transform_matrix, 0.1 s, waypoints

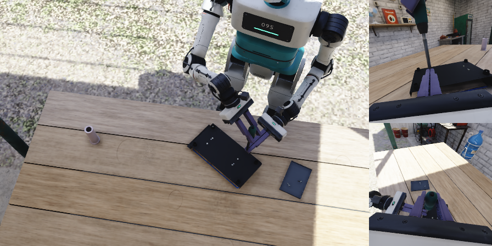R 531 105 273, 25 68 -69, 94 -34 0, 31. L 516 93 102, 89 -42 -16, -42 -91 0, 2. Base. Camera 1207 166 1661, -40 -22 -89, -41 91 -4
right matrix: 0.236 0.940 0.246 0.531 0.651 -0.341 0.678 0.105 0.722 0.000 -0.692 0.273; gripper: 0.031
left matrix: 0.147 -0.423 0.894 0.516 -0.072 -0.906 -0.416 0.093 0.986 -0.003 -0.164 0.102; gripper: 0.002
base: 0.000 0.000 0.000

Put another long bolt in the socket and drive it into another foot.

right matrix: 0.131 0.982 0.137 0.529 0.679 -0.190 0.709 0.105 0.722 0.000 -0.692 0.272; gripper: 0.021
left matrix: 0.145 -0.422 0.895 0.516 -0.071 -0.906 -0.416 0.093 0.987 -0.003 -0.162 0.103; gripper: 0.000
